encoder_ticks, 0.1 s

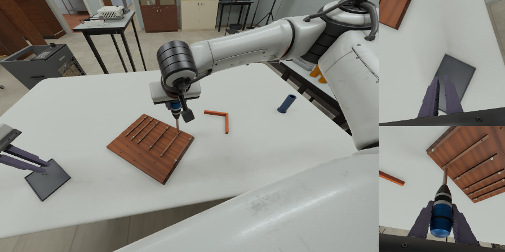R joints 105 30 -99 116 -113 85 -85, 510 -102 182, 55 -7 -83, 13 99 0, 37. L joints 80 61 -84 73 99 -89 83, 488 409 62, -9 -21 -97, -95 32 2, 12. Torso joints 299. Base. Head -20 50. Camera 143 -26 503, 60 -22 -77, -34 -94 0
3239,2388,920,3369,762,3018,1086,37,2957,2744,1095,2879,3174,1035,2990,12,299,0,0,2048,1821,2618

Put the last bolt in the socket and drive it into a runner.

3240,2388,922,3369,763,3019,1086,27,2962,2763,1083,2913,3088,1065,3018,12,299,0,0,2048,1821,2618
